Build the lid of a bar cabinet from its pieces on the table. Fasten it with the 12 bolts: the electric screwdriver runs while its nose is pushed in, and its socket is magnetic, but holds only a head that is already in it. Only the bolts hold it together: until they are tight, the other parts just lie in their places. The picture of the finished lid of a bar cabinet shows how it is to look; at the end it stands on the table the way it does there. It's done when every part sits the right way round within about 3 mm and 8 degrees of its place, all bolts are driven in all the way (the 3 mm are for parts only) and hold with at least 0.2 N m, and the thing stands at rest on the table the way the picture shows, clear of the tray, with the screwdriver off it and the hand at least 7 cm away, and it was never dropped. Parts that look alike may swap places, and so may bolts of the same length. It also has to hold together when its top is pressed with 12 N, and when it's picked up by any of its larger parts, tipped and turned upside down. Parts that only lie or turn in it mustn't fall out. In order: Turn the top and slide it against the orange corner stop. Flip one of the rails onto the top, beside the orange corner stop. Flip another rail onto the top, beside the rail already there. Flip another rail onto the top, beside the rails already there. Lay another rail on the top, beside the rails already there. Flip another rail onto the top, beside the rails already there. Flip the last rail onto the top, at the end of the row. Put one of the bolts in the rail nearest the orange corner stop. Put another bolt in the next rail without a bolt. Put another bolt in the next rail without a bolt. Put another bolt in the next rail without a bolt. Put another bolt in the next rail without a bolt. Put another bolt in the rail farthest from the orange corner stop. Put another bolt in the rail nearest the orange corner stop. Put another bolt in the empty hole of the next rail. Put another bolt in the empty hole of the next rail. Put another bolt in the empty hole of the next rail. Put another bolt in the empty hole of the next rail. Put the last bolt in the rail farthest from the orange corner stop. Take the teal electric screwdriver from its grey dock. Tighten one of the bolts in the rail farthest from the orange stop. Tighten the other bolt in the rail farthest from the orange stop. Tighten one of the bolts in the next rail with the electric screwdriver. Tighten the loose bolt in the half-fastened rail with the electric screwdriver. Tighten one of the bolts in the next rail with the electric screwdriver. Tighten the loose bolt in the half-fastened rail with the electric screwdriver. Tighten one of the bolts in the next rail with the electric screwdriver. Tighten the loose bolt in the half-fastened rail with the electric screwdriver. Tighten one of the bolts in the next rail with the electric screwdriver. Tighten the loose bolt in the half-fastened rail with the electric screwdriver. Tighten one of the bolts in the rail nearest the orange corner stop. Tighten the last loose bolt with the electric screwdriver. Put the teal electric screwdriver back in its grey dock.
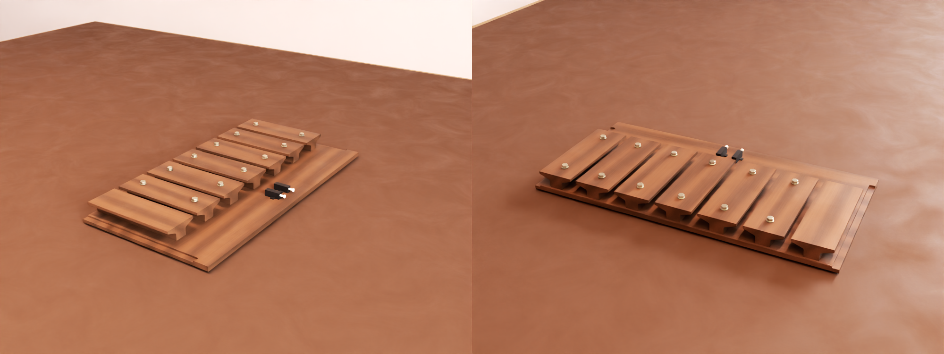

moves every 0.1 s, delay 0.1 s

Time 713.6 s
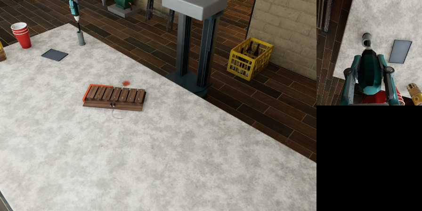C543 R372671657501600500469501405033e396617663

R540496445500498500500
R541498445500498500500
R541499444
R540500444499498500500
R538501445499498500500
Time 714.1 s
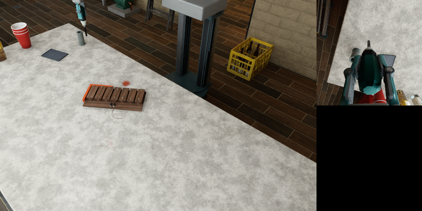C543 R389669634501600501471501404033e412615643

R538502445499498500500
R539503445500498499500
R540503444500498499500
R541503443499498499500
R541503443499498500500
